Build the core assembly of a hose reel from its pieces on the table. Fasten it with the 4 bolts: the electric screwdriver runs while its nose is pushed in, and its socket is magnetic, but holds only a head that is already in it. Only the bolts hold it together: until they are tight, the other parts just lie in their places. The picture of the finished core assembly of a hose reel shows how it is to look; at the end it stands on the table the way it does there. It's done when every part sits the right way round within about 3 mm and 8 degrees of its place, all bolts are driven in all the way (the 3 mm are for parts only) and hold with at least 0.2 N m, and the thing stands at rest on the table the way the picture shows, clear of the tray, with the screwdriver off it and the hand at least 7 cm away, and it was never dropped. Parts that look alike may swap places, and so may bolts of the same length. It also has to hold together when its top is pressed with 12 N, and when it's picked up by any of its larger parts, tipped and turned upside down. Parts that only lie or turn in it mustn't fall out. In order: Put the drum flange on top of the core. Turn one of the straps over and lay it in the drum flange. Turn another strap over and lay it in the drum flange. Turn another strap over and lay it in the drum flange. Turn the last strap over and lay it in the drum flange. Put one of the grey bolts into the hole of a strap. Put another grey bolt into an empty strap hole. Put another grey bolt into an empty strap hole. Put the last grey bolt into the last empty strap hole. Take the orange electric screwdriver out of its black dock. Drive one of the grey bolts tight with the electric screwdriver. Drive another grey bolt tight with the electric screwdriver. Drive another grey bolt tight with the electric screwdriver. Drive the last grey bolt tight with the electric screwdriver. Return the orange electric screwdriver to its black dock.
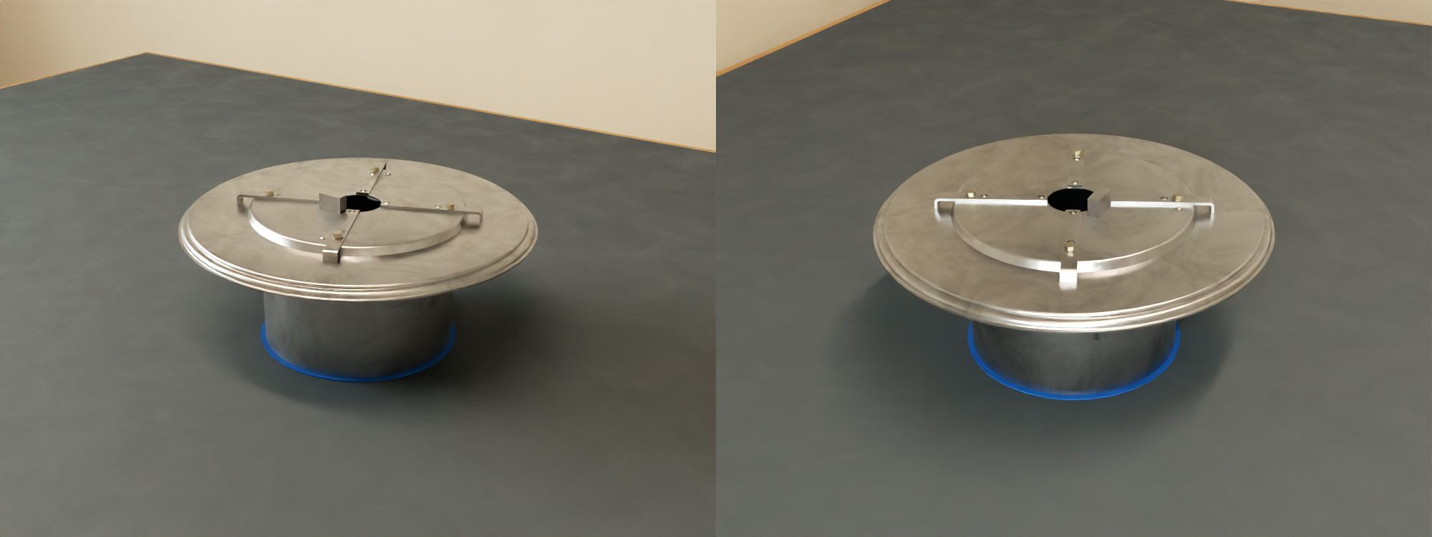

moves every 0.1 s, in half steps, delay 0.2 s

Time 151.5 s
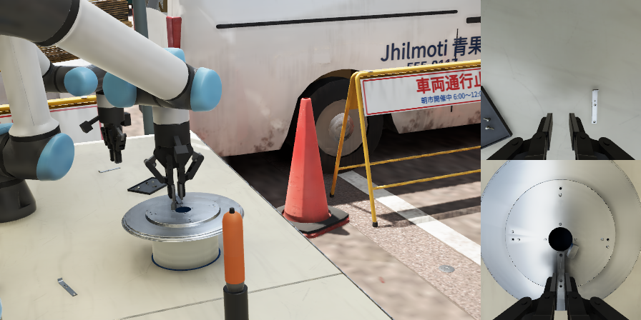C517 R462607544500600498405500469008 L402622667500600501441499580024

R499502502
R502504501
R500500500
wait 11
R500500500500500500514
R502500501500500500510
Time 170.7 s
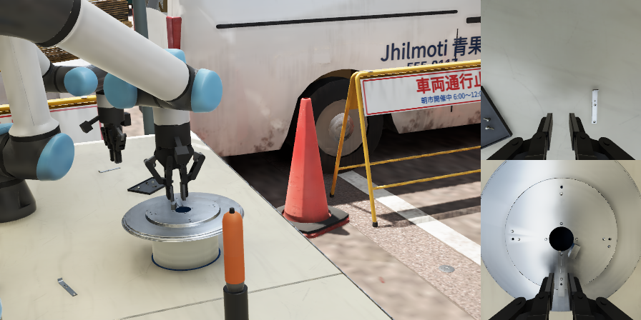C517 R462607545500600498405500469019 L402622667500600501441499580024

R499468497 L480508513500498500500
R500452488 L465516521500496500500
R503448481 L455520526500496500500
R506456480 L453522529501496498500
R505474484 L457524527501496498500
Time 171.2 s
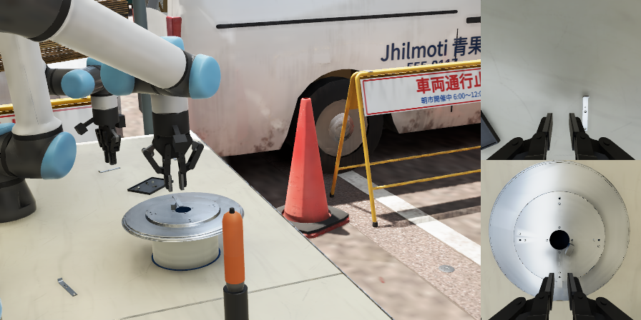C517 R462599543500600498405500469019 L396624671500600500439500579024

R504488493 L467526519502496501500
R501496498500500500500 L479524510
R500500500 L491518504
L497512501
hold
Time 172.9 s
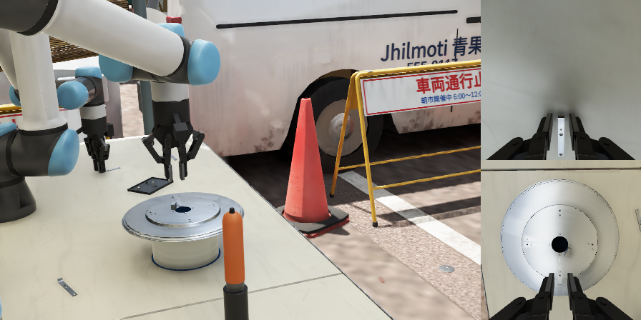C517 R463594540500600498405500469019 L387632676500600501437499578024

L501504498
L500502500
L500502500
L500504500
L500504500
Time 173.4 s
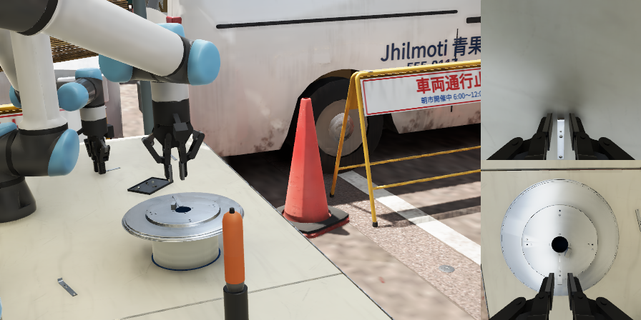C517 R463594540500600498405500469019 L387633676500600501437499578024

L500500500
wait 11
L500500500500500500483
hold
hold
hold
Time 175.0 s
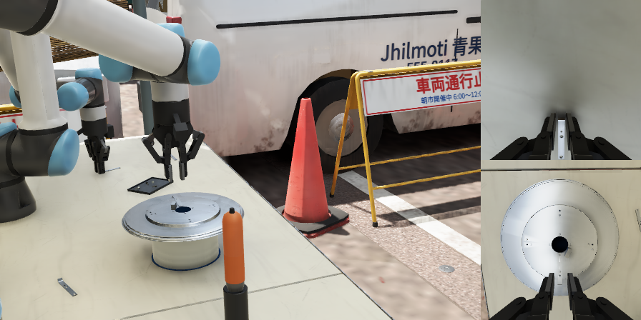C517 R463594540500600498405500469019 L387633676500600501437499578008

hold
L500502500500500500497
L500502500500500500504
hold
hold
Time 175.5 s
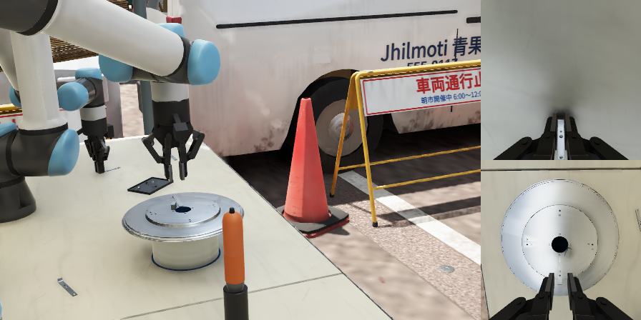C517 R463594540500600498405500469019 L387633676500600501437499578008

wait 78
L501496498
L499488497
L502470489493502500500
L508452477484506499500
L514444456471512498500
R500500500500500500505 L516444434457518496500
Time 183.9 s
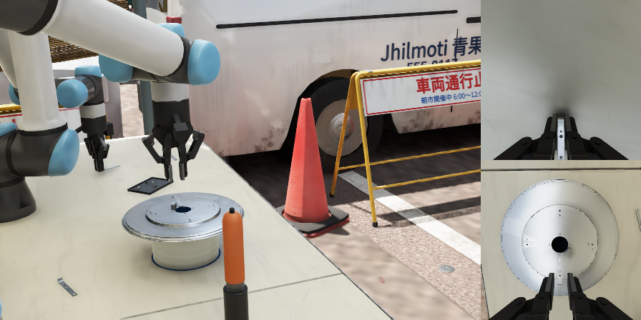C517 R463594540500600498405500469019 L387630675500600499437501578008

R495498504504498498500 L518444419447520494500
R485494512512494496500 L523444412438520494500
R467486526524488492500 L525446409434520496500
R450480542535482487500 L527450408434518496500
R435474554545476481500 L528452411435516494500
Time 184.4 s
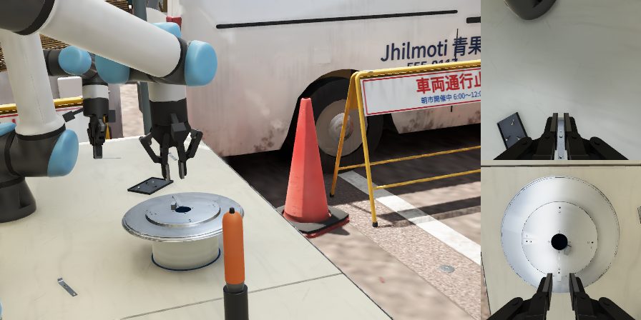C517 R461593541502600503406502467024 L392615657501592461451534580008

R428472561551472480500 L528454416437512495500
R424468560553470479500 L526454415435510499500
R423466558554470478500 L523452412433508500500
R421466557556468476500 L523450412433506500500
R417466563557466477500 L522448410431504504500
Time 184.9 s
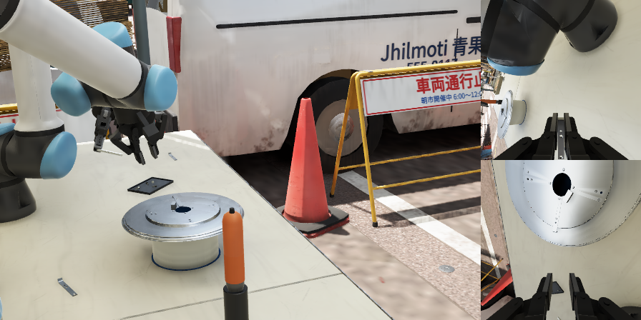C517 R444586556511589544418533454024 L399602633495556418463576554008

R419468564557468477500 L522446410431500508500
R425470559553470477500 L524444411434496510500
R440480554543474480500 L524446413438496512500
R456492550532480487500 L524452421441494515500
R474500540521488492500 L520462439454494513500
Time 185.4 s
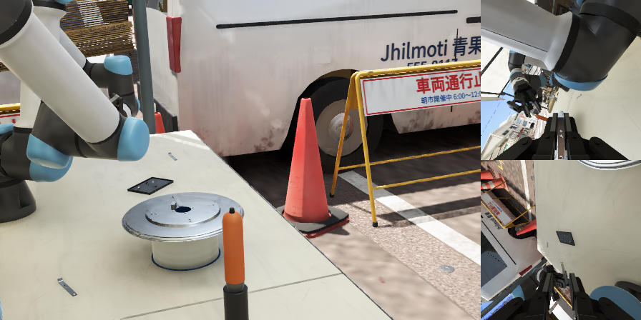C517 R423577572508554584443571460024 L405588608491499400461592503008

R489504529 L514476459469496511500
R496508517504498500500 L508488477483496508500
hold
L501498498
hold
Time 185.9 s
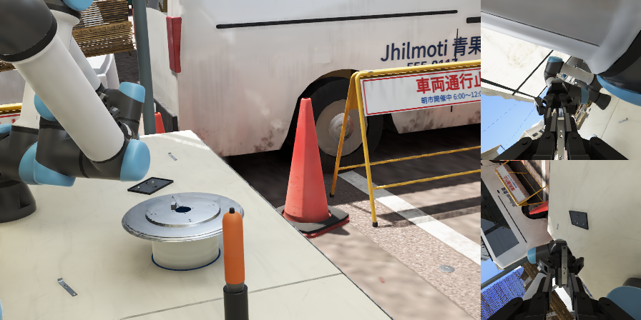C517 R416576581503540592451581467024 L410579593496463407452582469008

hold
hold
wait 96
R501502503
R502506508
R502510515501500498500
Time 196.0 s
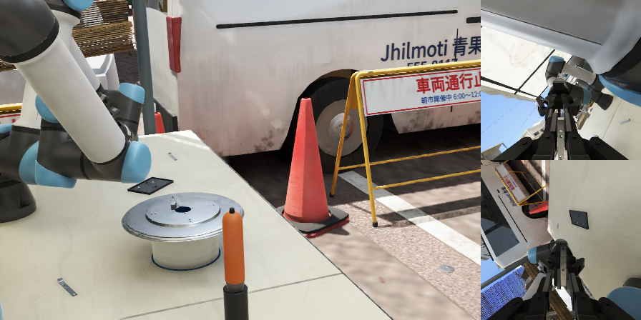C517 R416576581503539592451581467024 L410579593497462407452582468008

R500514519
R499514521
R500510519501502498500
R502508511
R501504506
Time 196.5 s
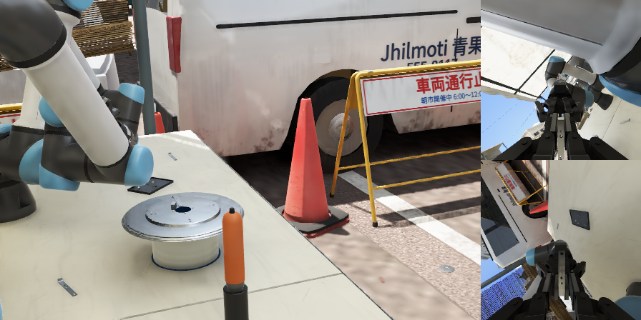C517 R416579586503539592452581468024 L410579593497462407452582468008

hold
R500500500
R500500500500500500483
R500500500
hold
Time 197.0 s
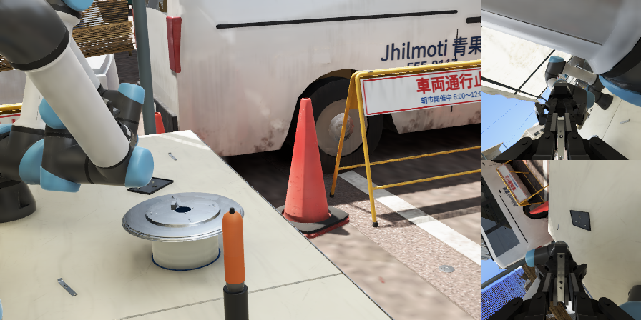C517 R416580587504538592452582468022 L410579593497462407452582468008

hold
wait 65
L500500500498500499516
hold
hold
hold
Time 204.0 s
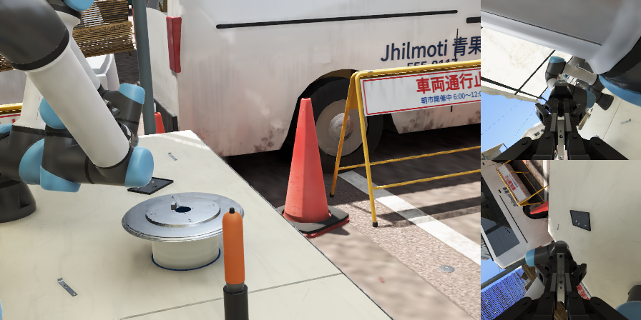C517 R416580587504538592452582468008 L410579593497462408453582468019

hold
R499498494 L500502507
R500496486 L499506516
R508496469493500496500 L503514533506500494500
R517498451483498489500 L507520552511500486500
R529506440471496482500 L508526569519500474500
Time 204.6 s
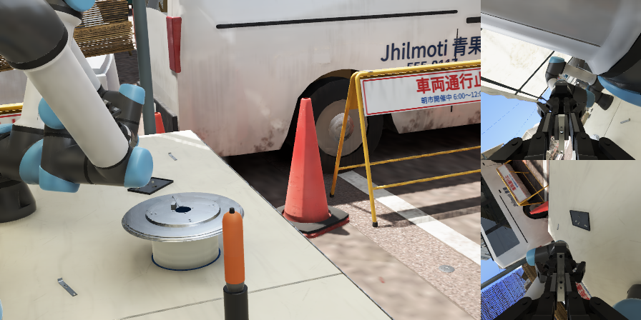C517 R416580586504538592452582468008 L410579595497462408453582468025

R537514434461494475500 L509532579528502463500
R546522427452492474500 L507536585535504456500
R552528419446488473500 L509536591538504451500
R553530417445482475500 L510534592538506451500
R549528420446480480500 L510534592538510451500
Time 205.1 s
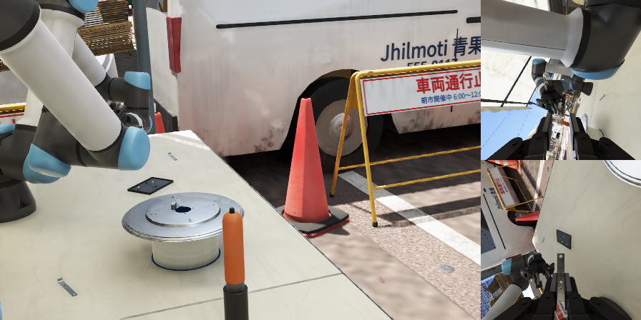C517 R425583569509561578469577444008 L412587614488485402477597488025

R547524423446478484500 L511536590540512452500
R547520426448474488500 L512536589542514453500
R549522422448470493500 L513536591543518454500
R555526417446466496500 L514536594543520454500
R552526419448466503500 L514538594544520457500
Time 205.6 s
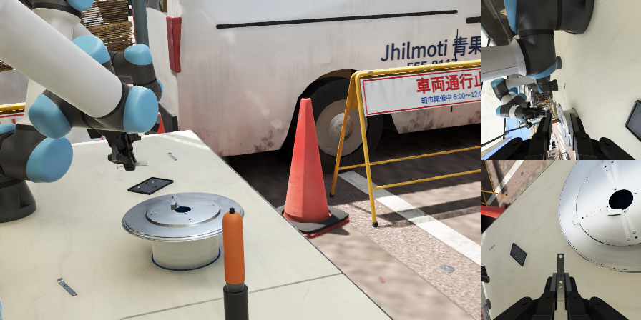C517 R439590547510589544497544410008 L415597640482529406523594525025

R542522430454468506500 L515540592547522459500
R533526448463474505500 L515536592548526462500
R525530464475482506500 L515532592549526465500
R516530479485490505500 L515532592552526467500
R506524494493496500500 L514532594554528471500
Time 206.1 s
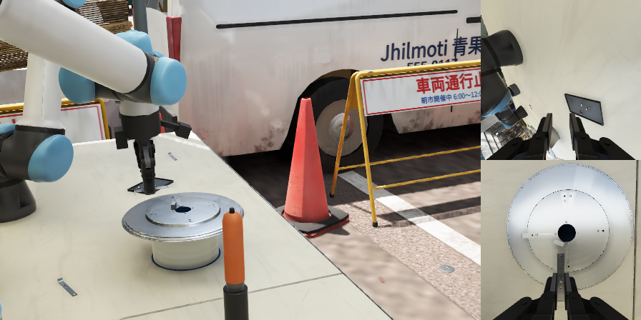C517 R451597527501600505526505404008 L418607666485570431562561549025

R500514500 L513532596555530473500
R499504502 L511532595556530476500
L509532582551526480500
L510532570546522484500
L507526552535516489500
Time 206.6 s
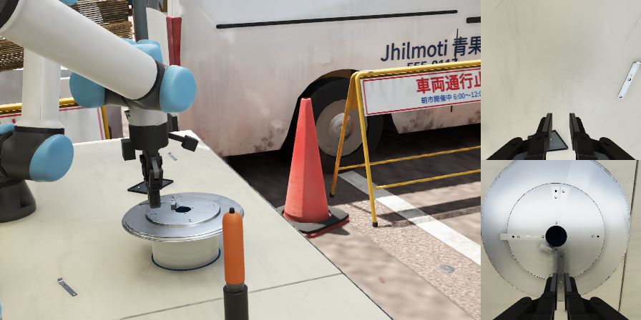C517 R453602525500600499531499405008 L422616692494596474586518547025

L505518529522510495500
L502510511511504498500
hold
hold
hold
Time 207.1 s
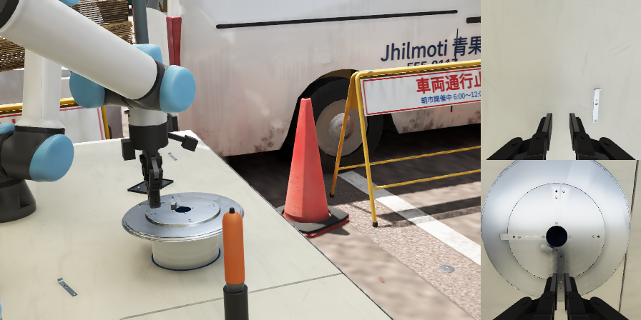C517 R453602525500600499531499405008 L423621704500600500593500538025

hold
hold
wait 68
R502504501
R501506503
R501506503
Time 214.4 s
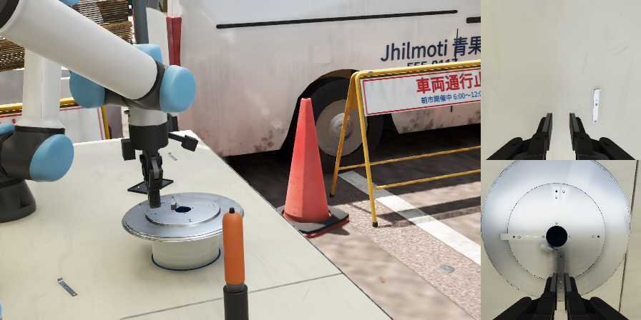C517 R453602525500600499531499405008 L423621704500600501593500538025

R501506503
R499508502
R499508502501500498500
R499506502
R501506503
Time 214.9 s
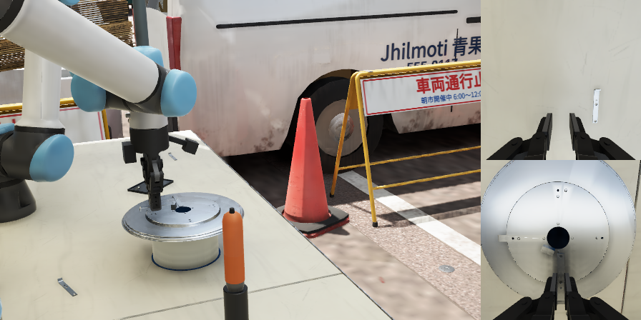C517 R453604526500600499531499405008 L423622704500600501593500538025

R502506504
R501506503
R500504500
R500504500
R500504500
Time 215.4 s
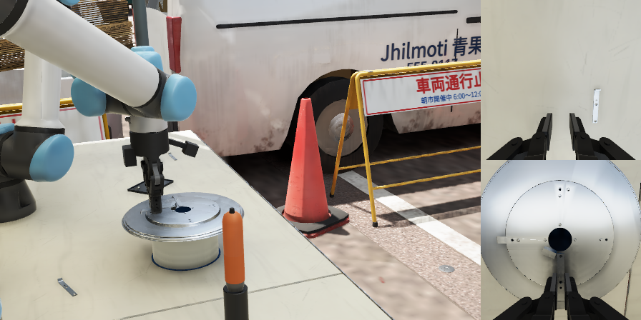C517 R453606526501600499531499405008 L423621704500600501593500538025

R499504502
R499504502
R500504500
R500500500
hold
hold
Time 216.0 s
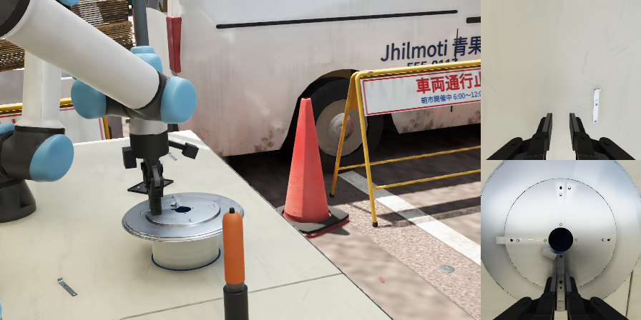C517 R453607527501600499531499405008 L423621704500600501593500538025

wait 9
R500500500500500500510
hold
hold
hold
hold
hold
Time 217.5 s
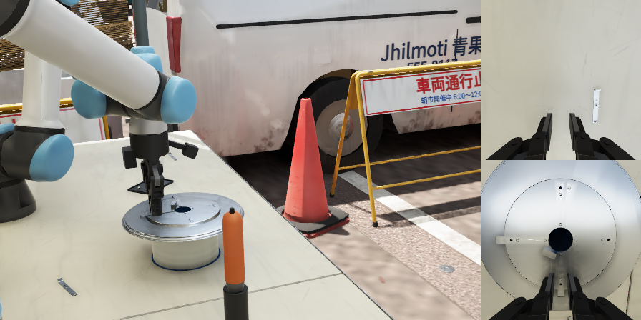C517 R453607527501600499531499405018 L423621704500600501593500538025

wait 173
R500498500 L502500501
R500486500 L507502507
R500472496 L515506517
R503456488 L527512529500498500500
R506448483 L539516539
R507456481500500500500 L544520542500498500500
R505470482 L542524541
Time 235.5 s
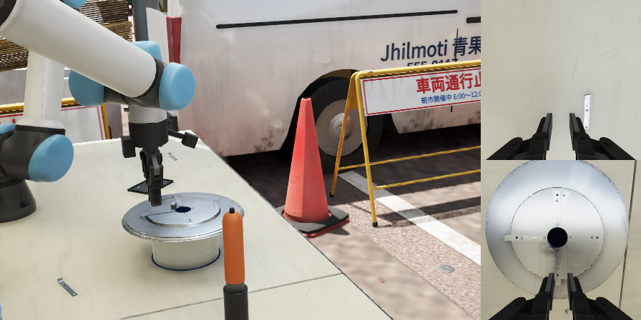C517 R454599525501600499531499405018 L428623709500600500592500539025

R502486489 L533528530
L520526517
R502500501 L509518508
L502512501
hold
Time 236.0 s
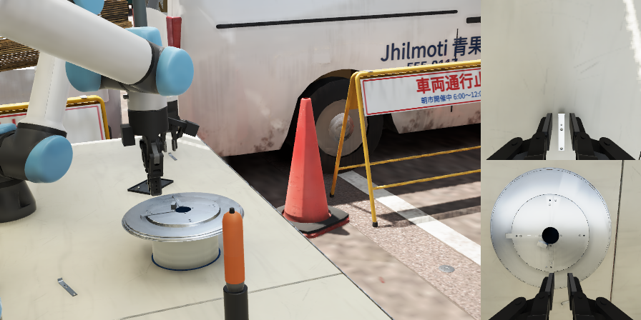C517 R454594522501600500531499405018 L436630718500600500592500539025

hold
hold
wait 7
L500504500500498500500
L499506502
hold
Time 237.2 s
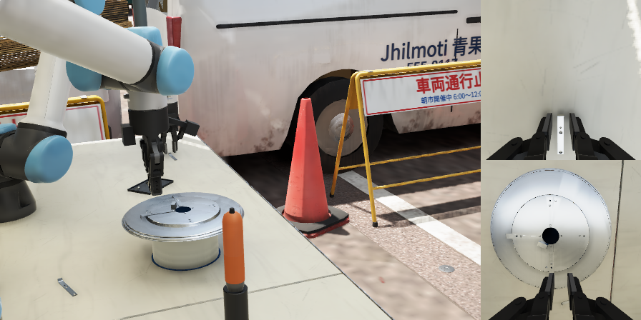C517 R455594522501600499531499405018 L436631718500600501592500539025

L500502500
L500504500
L499504502
L499504502
L499504502
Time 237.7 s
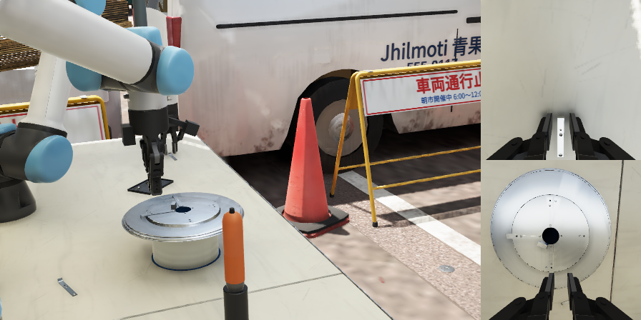C517 R454594522501600499531499405018 L436632718500600501592500540025

L500506500
hold
L500500500
hold
hold
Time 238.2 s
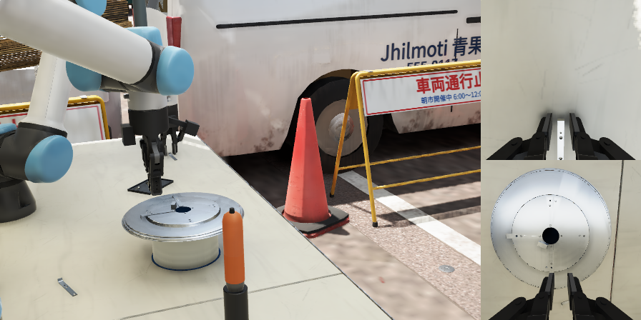C517 R454594522501600499531499405018 L436633718500600501592500540025

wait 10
L501500498500500500482
hold
hold
hold
hold
hold
hold
hold
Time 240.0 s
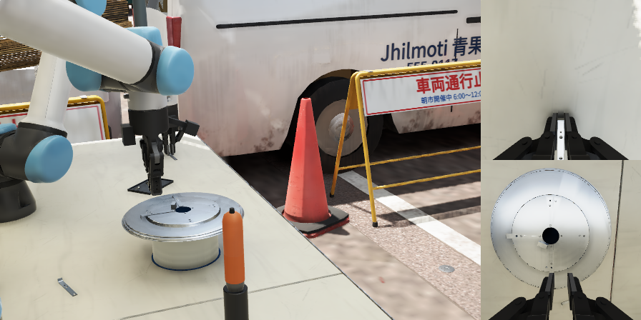C517 R454594522501600499531499405018 L436633718500600501592500540009

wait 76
L500494500
L498484499
L498470492494498501500
L501458477485494505500
L501452453475488510500
R500500500500500500505 L500454429461482516500
R498498506504504498500 L499454416453478522500
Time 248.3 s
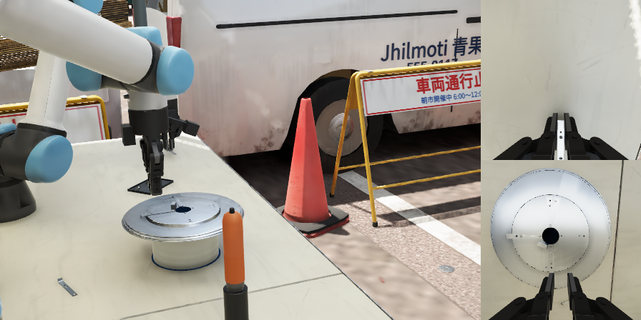C517 R455594522501600499531499405018 L436627715499600496591503542009

R495496516508510495500 L499456412452476527500
R490490534515520491500 L502458407452476531500
R487486554526532488500 L506458402451476535500
R485480571536542488500 L505456399453476541500
R484476580544546487500 L501456401455478545500
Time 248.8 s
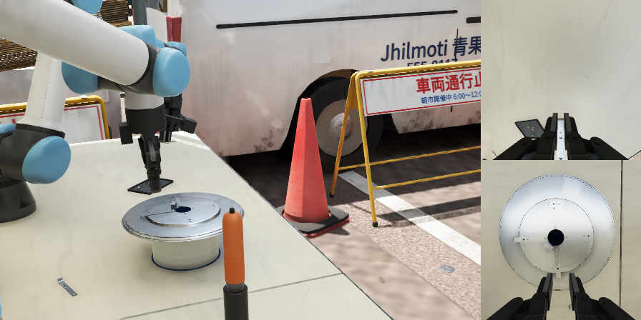C517 R453593526505600505523504403023 L436615693485589457577538551009

R483476582548548492500 L496458398457480549500
R483476579550546496500 L496460395459480550500
R482478576549540501500 L497458396462482552500
R480480575552538504500 L496456398465486556500
R483480575553536510500 L499456402468488558500
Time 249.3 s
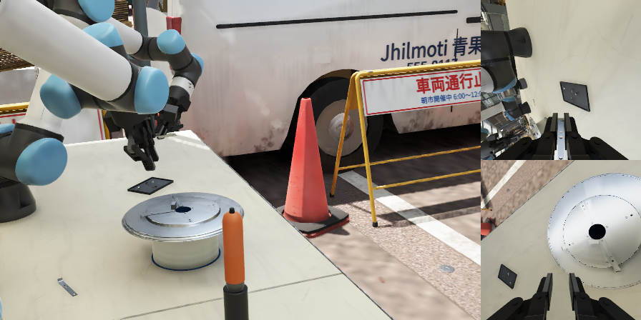C517 R449587547522590537483541410023 L437603665468555423542581541009

R484478577555534514500 L501454401470490559500
R485478576556530517500 L502454407472492558500
R480478575555528521500 L502456411475496558500
R478478579558524525500 L503456409475498558500
R477480585557520527500 L508454406477500559500
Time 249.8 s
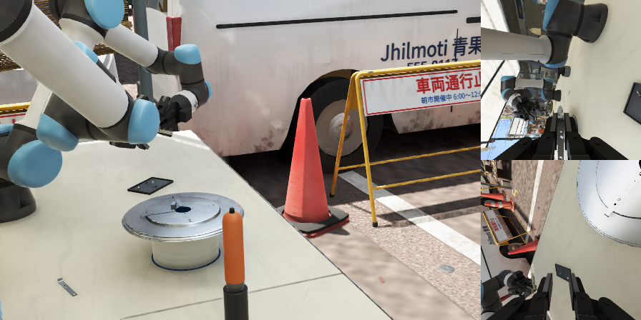C517 R444580568531568567452572450023 L436591638459512409489598517009

R483488579549516524500 L509456404480502558500
R493494567536510518500 L506458412482504555500
R502500546522504510500 L505468432485504545500
R503506528512500503500 L503482454490502531500
R503506514 L502492475494500517500
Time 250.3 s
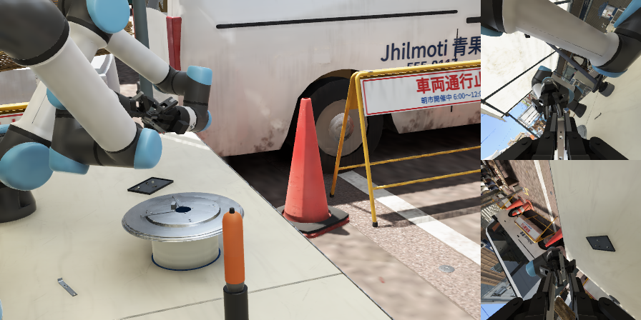C517 R439576588533542585429570493023 L438579612463473411441580500009

R504502505
R502500501500500500500
hold
hold
hold
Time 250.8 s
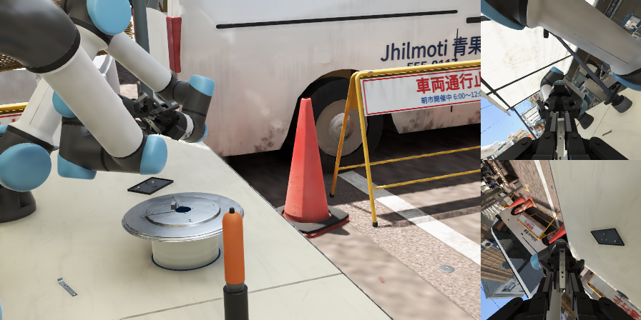C517 R440576592532538587428570497023 L439576606467463413429571497009

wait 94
R501502503
R504504509
R504508517498500499500
R505510522
R506508520499502497500
R503506514
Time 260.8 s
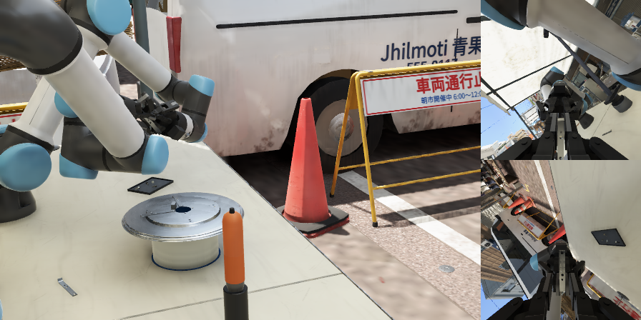C517 R441577594533538586428570496023 L439576606467463413429571497009

R500504507
R502500501
hold
R500500500500500500483
hold
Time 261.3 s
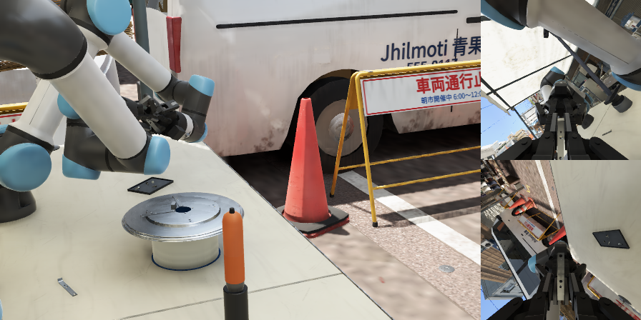C517 R441579598534538586429571497023 L439576606467463413429571497009

hold
L498498499
hold
hold
hold
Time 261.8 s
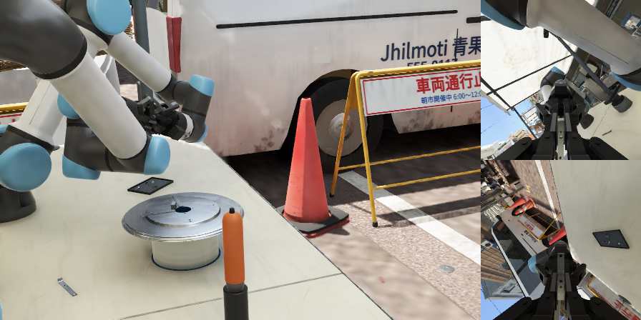C517 R441579598534538586429571496008 L438576606467463413429571497009

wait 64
L500500500500502500515
hold
L500500500500500500500
hold
hold
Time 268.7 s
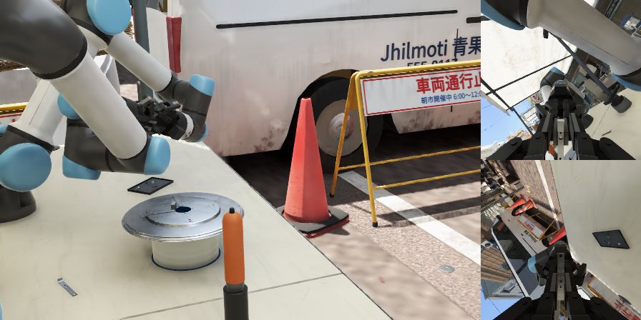C517 R441579598534538586429571496008 L438576606466463414429570497024

R499498494 L502502501
R497494486501500503500 L503506507
R500494474497504508500 L503504514
R506498464493508515500 L502498520
R516506453490516527500 L498486518
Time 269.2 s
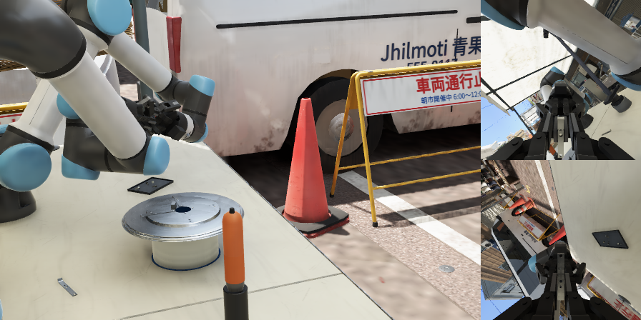C517 R441578596534538586429570497008 L439577607466463414429571497024

R528514444485526538500 L494474513
R539518439482532543500 L488470507
R543522437480536546500 L487478501
R541520439480538546500 L491486499
R538518444482538543500
